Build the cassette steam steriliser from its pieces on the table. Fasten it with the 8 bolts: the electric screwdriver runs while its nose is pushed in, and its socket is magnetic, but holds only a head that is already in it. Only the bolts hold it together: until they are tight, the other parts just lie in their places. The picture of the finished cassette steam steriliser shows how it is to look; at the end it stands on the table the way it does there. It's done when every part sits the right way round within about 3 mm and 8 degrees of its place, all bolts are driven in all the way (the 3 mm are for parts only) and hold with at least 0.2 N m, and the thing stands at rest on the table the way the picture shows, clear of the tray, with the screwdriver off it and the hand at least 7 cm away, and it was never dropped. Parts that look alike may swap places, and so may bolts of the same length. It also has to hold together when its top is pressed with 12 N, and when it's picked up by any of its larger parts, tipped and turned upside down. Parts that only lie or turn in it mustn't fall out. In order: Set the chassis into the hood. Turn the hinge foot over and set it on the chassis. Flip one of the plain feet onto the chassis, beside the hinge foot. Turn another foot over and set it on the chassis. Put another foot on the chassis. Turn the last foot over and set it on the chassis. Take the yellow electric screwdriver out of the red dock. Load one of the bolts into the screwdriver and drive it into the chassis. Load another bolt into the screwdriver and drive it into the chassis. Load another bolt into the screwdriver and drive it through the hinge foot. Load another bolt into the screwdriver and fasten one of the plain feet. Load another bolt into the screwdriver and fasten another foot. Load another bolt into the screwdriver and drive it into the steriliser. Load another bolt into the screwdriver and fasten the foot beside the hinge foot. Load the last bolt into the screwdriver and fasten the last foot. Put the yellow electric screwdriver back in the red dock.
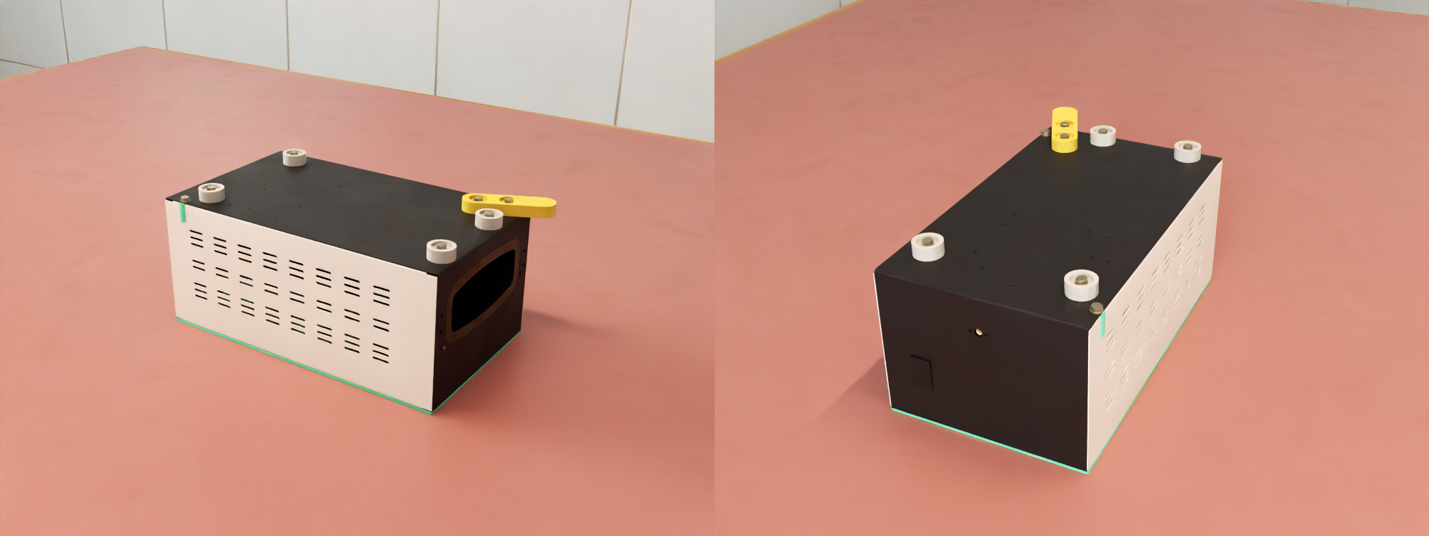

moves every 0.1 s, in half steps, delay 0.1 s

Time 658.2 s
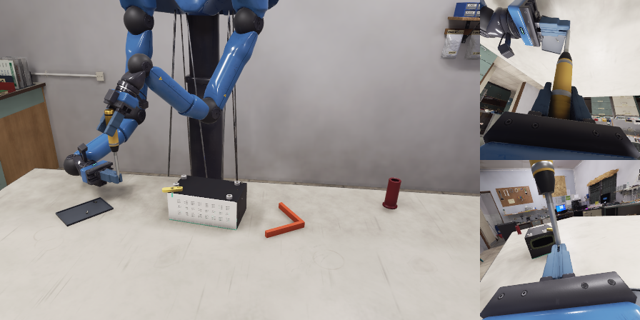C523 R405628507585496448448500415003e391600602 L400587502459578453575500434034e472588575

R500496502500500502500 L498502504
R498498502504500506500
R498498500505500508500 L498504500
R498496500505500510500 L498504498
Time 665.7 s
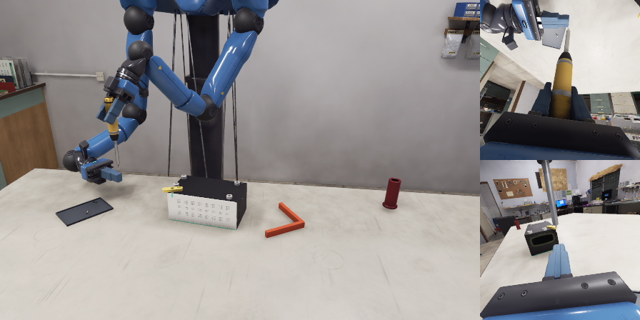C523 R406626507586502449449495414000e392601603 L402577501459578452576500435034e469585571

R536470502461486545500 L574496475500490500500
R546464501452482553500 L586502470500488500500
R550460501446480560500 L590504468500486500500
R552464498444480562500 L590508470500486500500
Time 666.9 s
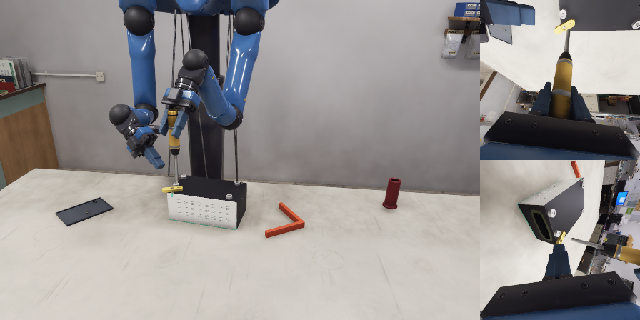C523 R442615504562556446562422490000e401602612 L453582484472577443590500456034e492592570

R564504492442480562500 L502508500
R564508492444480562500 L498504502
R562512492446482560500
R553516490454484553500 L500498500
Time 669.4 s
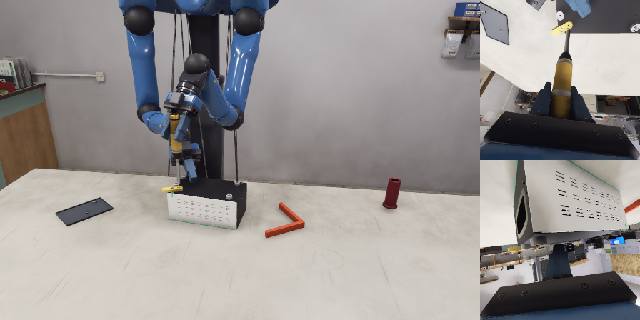C523 R467622498537546419591500541000e405602613 L454584484472577443590500456034e493593572

R500508500
R500516500
R500518502
R498516502
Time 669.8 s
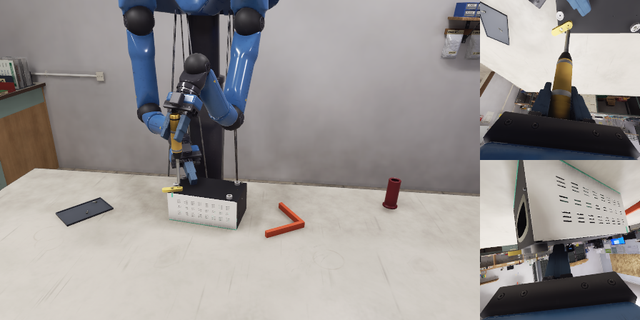C523 R467624497537546419591500541000e405602613 L454584484472577443590500456034e493593572

R498522502
hold
R498520502
R498518502
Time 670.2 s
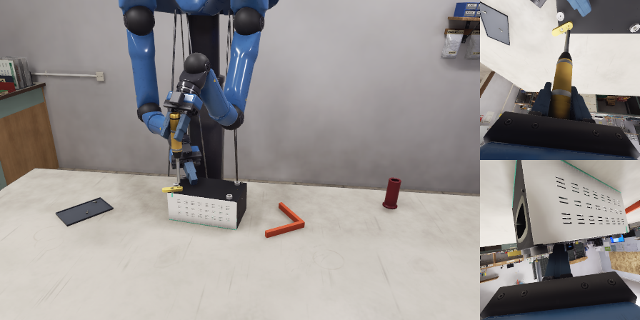C523 R467624498537544418591500541000e405602613 L454584484473577443590500456034e493593572

hold
hold
hold
hold
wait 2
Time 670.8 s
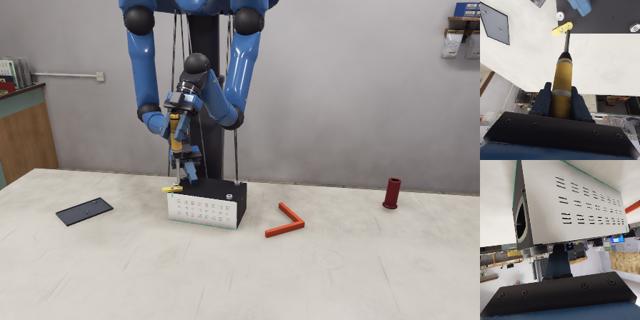C523 R467624498537544418591500541000e405602613 L454584484472577443590500456034e493593572

hold
hold
hold
hold
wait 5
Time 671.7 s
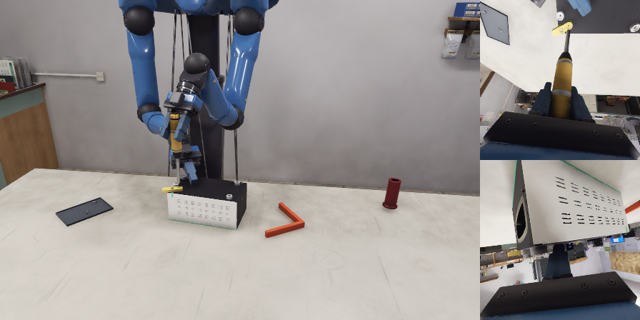C523 R467624498537544418591500541000e405602613 L454584484472577443590500456034e493593572

hold
hold
hold
hold
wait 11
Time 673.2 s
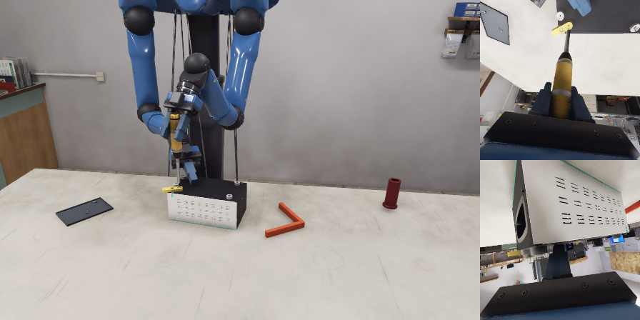C523 R467624498537544418591500541000e405602613 L454584484472577443590500456034e493593572

hold
hold
hold
hold
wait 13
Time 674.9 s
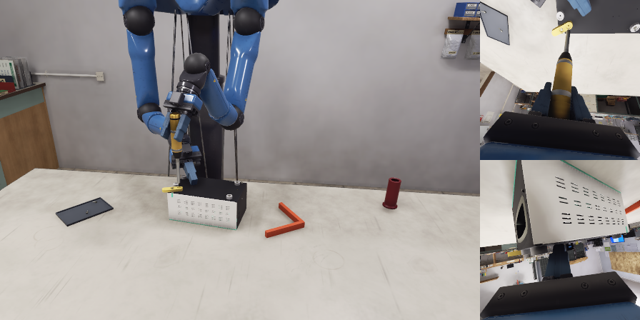C523 R467624498537544418591500541000e405602613 L454584484472577443590500456034e493593572

hold
hold
hold
hold
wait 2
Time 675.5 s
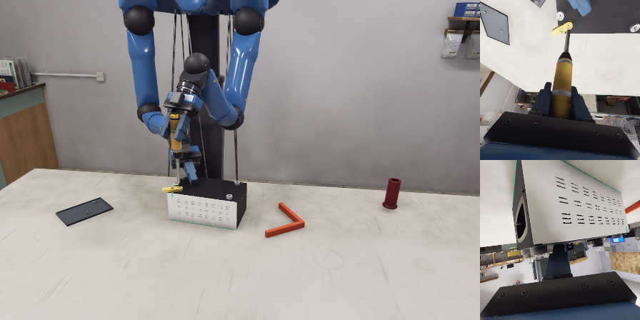C523 R467624498537544418591500541000e405602613 L454584484472577443590500456034e493593572

hold
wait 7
L500500500
L500504502
L500506502
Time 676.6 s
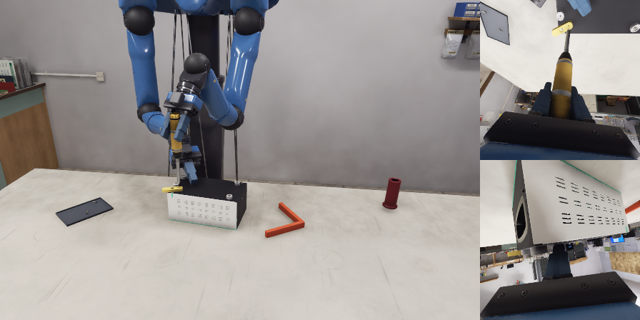C523 R467624498537544418591500541000e405602613 L454584484472577443590500456034e493593572

L500506502
L500506500
L498506498
L498506498
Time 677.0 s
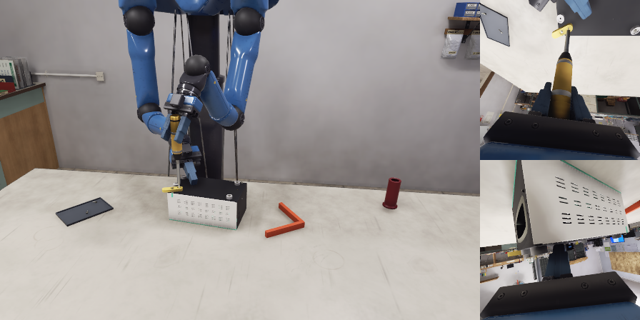C523 R467624498537544418591500541000e405602613 L454586485473577443590500456034e493594573

L500504500
L500502500
hold
hold
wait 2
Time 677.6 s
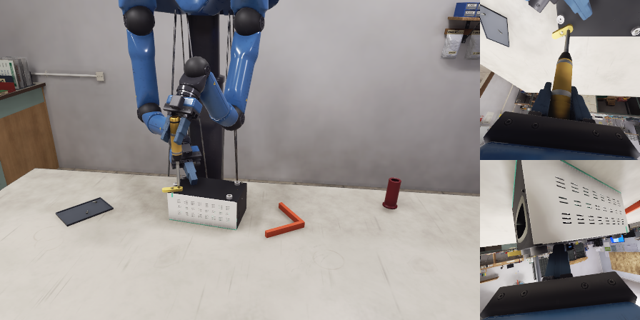C523 R467624498537544418591500541000e405602613 L454587485473577443590499456034e493594574

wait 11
L500494498
L500490498
L500488498
L500488498
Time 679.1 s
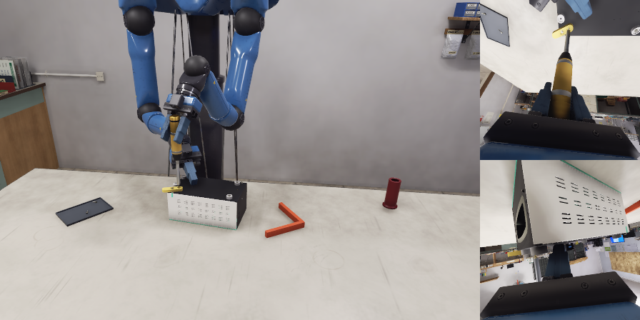C523 R467624498537544418591500541000e405602613 L453586485473577443590500456034e493594573

L502492500
hold
hold
L500500498
